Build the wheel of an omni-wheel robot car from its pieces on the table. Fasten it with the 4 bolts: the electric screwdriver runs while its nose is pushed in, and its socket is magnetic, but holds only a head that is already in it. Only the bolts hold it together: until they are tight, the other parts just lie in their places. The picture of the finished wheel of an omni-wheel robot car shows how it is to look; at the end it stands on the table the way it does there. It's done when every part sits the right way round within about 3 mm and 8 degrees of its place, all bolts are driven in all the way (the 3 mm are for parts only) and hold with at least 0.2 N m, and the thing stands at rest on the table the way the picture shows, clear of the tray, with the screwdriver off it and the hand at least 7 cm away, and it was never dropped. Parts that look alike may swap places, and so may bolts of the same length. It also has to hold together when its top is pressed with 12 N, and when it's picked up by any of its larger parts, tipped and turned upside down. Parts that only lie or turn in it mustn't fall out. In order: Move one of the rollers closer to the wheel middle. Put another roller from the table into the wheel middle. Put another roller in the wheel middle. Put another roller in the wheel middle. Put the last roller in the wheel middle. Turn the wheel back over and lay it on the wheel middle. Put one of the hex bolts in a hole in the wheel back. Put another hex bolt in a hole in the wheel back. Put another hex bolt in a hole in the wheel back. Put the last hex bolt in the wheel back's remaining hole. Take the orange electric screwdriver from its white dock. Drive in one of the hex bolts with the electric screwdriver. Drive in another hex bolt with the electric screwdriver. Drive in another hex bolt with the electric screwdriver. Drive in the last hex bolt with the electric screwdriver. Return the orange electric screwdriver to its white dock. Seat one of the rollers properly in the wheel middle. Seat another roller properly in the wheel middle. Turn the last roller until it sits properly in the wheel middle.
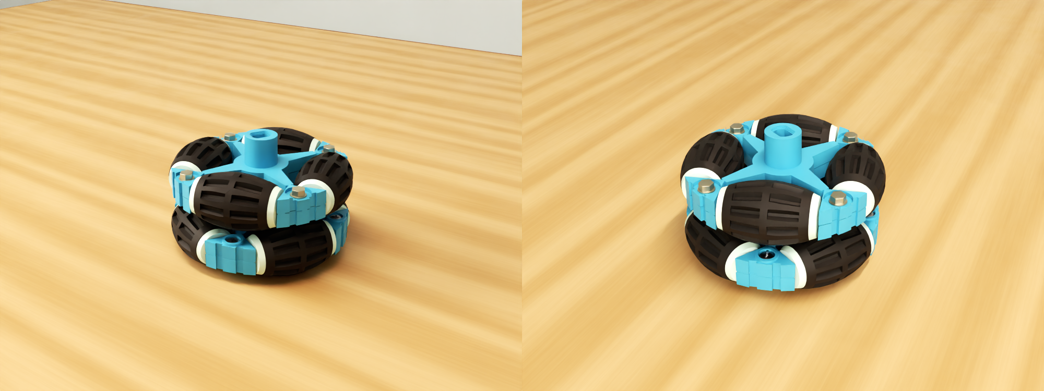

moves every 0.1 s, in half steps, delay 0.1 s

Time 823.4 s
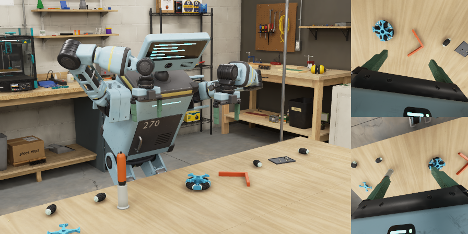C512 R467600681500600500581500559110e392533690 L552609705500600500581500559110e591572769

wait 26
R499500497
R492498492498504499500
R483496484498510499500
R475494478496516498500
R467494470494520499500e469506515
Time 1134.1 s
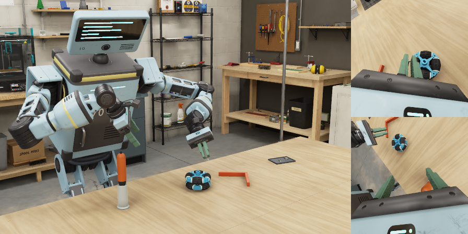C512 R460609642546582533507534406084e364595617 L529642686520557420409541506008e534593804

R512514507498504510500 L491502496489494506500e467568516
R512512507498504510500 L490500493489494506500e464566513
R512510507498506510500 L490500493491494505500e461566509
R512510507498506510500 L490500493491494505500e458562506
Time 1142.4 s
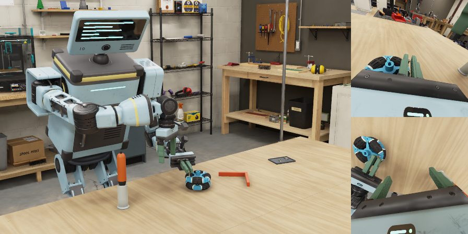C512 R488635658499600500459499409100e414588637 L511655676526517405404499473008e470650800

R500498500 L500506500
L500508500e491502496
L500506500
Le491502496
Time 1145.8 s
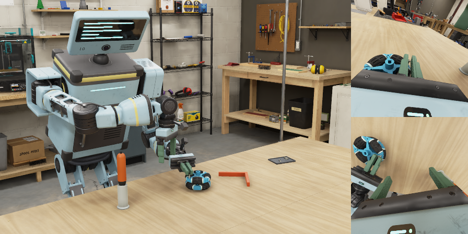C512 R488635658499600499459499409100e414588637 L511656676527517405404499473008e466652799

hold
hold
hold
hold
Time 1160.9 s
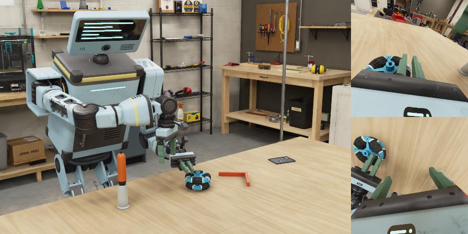C512 R488635658499600499459499409100e414588637 L512653676527517405404499473014e463652797

L500460500
L500472500
L500486500
hold
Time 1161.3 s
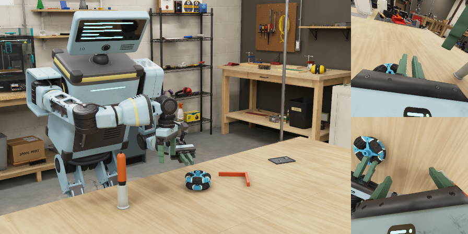C512 R488635658499600499459499409100e414588637 L511645676527517405404499473014e460653795

hold
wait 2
B500502500
B500505500
B500510500
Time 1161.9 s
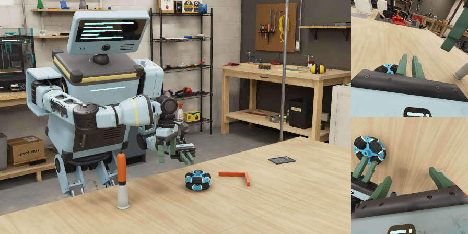C512 R488635658499600500459499409100e414588638 L512645676527517405404499473014e461653795

B500514500
B500519500
B500523500
B500526500
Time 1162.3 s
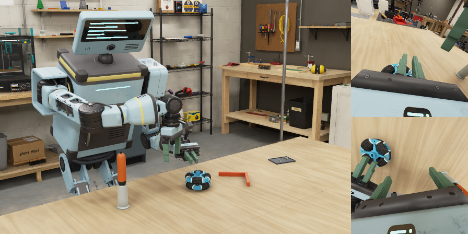C512 R493635662499600500459499409100e419588641 L517645680527517405404499473014e465653798

B500529500
B501532500
B501534500
B500536500
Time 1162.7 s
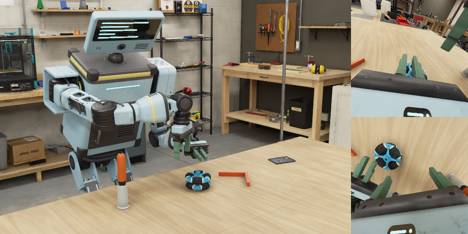C512 R504635670499600499459499409100e429588648 L528645688527517405404499473014e476653805

B500537499
B500536499
B500536500
B500535500
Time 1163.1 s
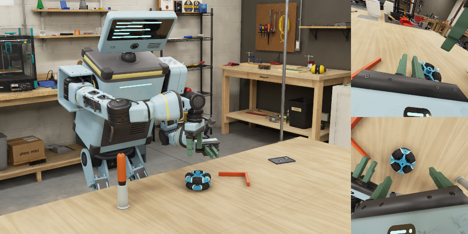C512 R518635680499600499459499409100e442588658 L542645698526517405404499473014e489653815

B501533500
B501532500
B500530500
B500526500
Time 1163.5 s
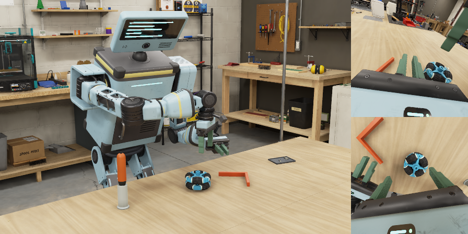C512 R530635688499600499459499409100e455588667 L554645706526517405404499473014e501653824

B500522500
B500519500
B500515500
B500510500
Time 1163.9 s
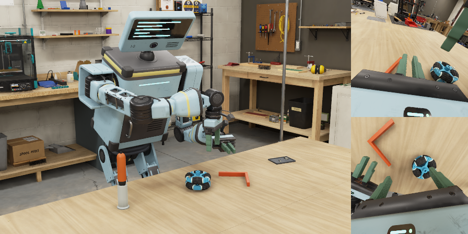C512 R537635694499600499459499409100e463588673 L561645712526517405404499473014e510653830

B500505500
hold
hold
hold
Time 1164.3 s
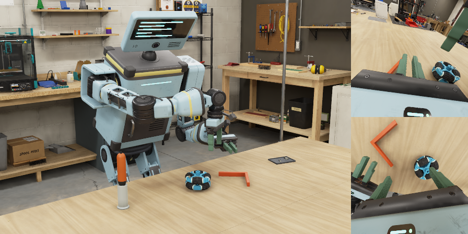C512 R539635695499600499459499409100e465588674 L563645713526517405404499473014e512653831

hold
hold
hold
hold
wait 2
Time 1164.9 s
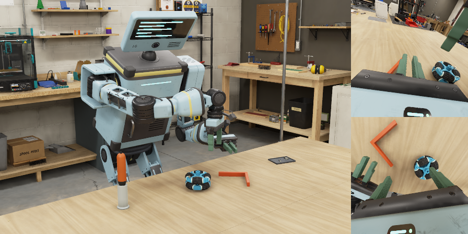C512 R539635695499600499459499409100e465588674 L563645713526517405404499473014e512653831

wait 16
L504500506501500503500
L513502521505498509500
L523506536508496517500
L532508547510496526500
L540510559516492533504
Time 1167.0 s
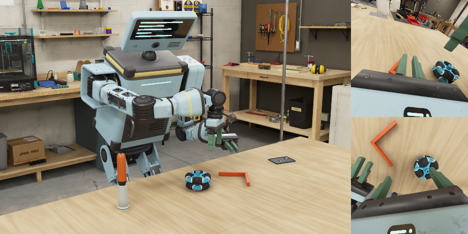C512 R539635695499600499459499409100e465588674 L566645717526522406404493471014e512653833

L546512570521488542500
L550514575525484548500
L550514575526480551500e541494507
L552514575528476551500
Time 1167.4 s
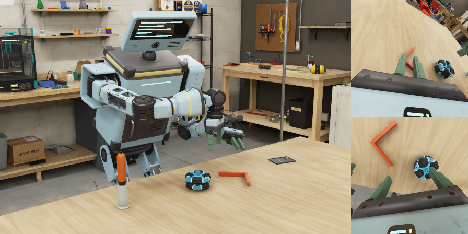C512 R539635695499600499459499409100e465588674 L575648732524543413413470461018e517651837

L554514572528472550500
L557514564530468546500
L561512555531468544500
L566510549532464542500
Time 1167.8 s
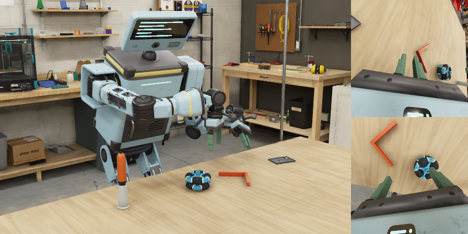C512 R539635695499600499459499409100e465588674 L587651748519568429439452437018e528650837

L568510543533462539500
L569510537534460537500e594464480
L572510530533458534500e607442499
L575510524535456531504e611426505
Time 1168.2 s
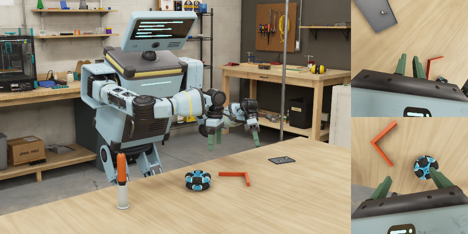C512 R539635695499600499459499409100e465588674 L601654758512587452475456414018e547644831

L575508522534456526500e606420498
L580506522536454522500e596416485
L582510523538452519500e585418470
L582514523536454513500e571424459
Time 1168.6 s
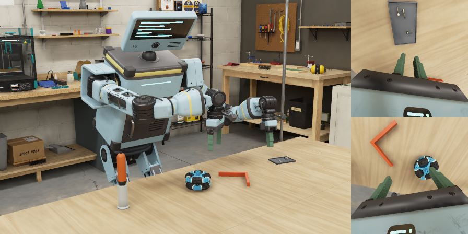C512 R539635695499600499459499409100e465588674 L618656763503598481515480403022e571627831

L583526525535454511500e554442443
L574534526533460506500
L557542520527468503500
L541544516522476501500e514484443
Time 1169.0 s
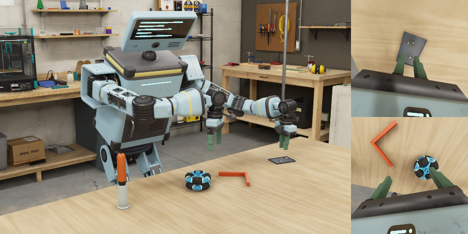C512 R539635695499600499459499409100e465588674 L636661769496600508548509413022e583614818

L527540514515484500500
L516530509509490500500
L505516502505496498500
hold
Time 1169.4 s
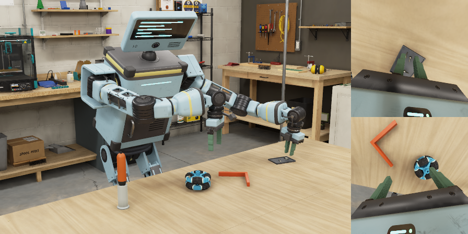C512 R539635695499600499459499409100e465588674 L643669773492598519560520422022e585612808

L500500500500500500500
hold
hold
hold
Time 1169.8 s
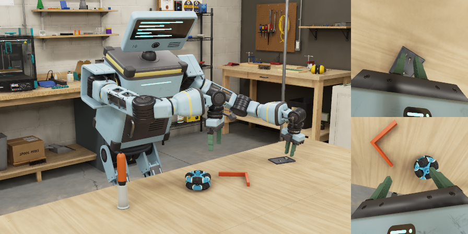C512 R539635695499600499459499409100e465588674 L643669773492598520560521423022e585612808

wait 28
L500500500500500500497
L495502496496500498500
L487504490488502497496
L480504487481504494500
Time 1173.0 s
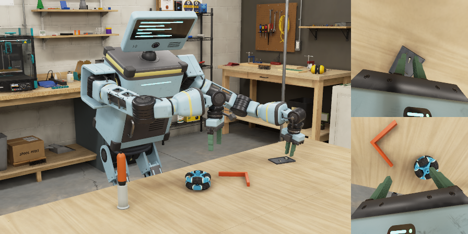C512 R539635695499600499459499409100e465588674 L642670773493598519560519423019e585612809

L477506483475506491500
L479508484476504494500
L483510488484502497500
L492508494492502499500
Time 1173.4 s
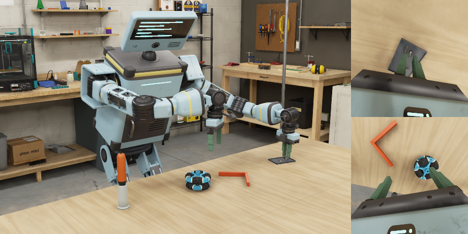C512 R539635695499600499459499409100e465588674 L638671769499600503558504419016e582616819

L496504498496502498503
hold
L500500500500500500495
hold
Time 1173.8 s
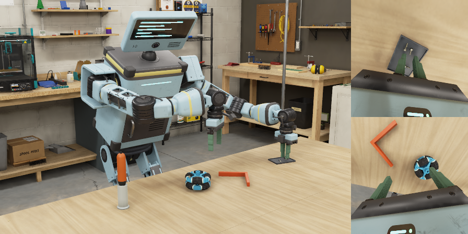C512 R539635695499600499459499409100e465588674 L636672769500600499557499418019e581617822

hold
hold
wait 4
L500504500
L500508500
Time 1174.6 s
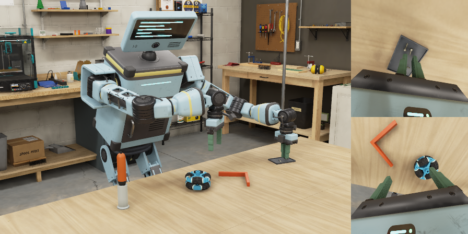C512 R539635695499600499459499409100e465588674 L637672768500600499558500418013e581617822

L500508500
L500506500
L500506500
L500506500
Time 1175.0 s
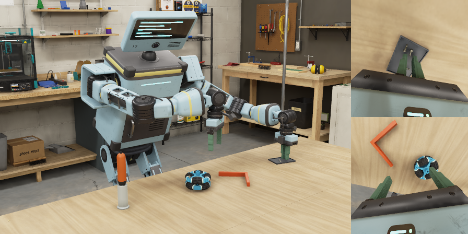C512 R539635695499600499459499409100e465588674 L637674769500600499558500418013e581618821

L500504500
L500504500
L500504500
L500504500
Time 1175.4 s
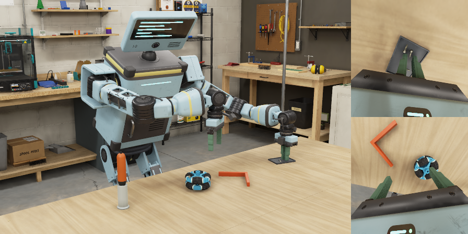C512 R539635695499600499459499409100e465588674 L637675768500600499558500418013e580618821

L500504500
hold
L498504499
L498506499
L500500500
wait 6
L500500500500500500487
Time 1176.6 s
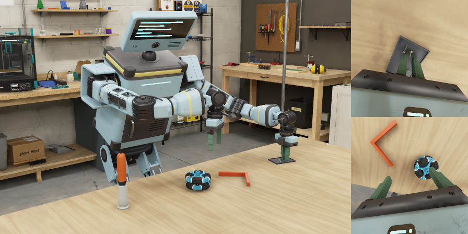C512 R539635695499600499459499409100e465588674 L637675768500600499558500418013e580618821

hold
hold
hold
hold
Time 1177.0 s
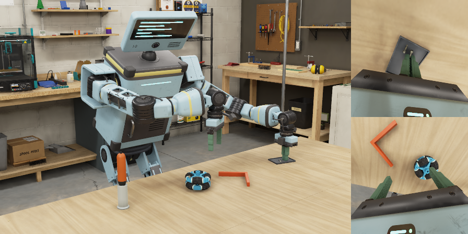C512 R539635695499600499459499409100e465588674 L637675768500600499558500418003e580618821

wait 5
L495498496499508502500
L493496490499518502500
L493498486500522500500
L494502484500520500500
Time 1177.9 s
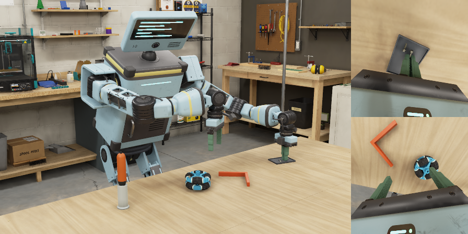C512 R539635695499600499459499409100e465588674 L636675767499600499552500415003e581618821

L496502489500514500500
L497500497500506500515
L500500500500500500509
hold
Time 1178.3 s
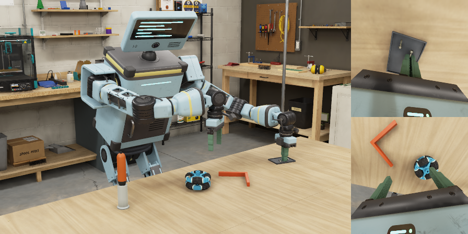C512 R539635695499600499459499409100e465588674 L635675765499600499542500409006e581618820

hold
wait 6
L500498500
L500488500
L504478502500500500507
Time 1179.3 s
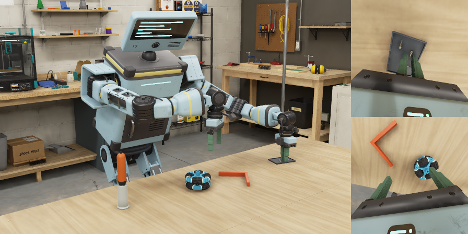C512 R539635695499600499459499409100e465588674 L635675765499600499543500410012e581618820

L516476507
L527482514500500500505
L528488515
L522496510
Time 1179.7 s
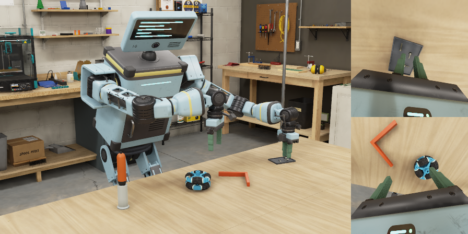C512 R539635695499600499459499409100e465588674 L639670767499600499543500410022e582615820

L513498506
L504500502
hold
hold
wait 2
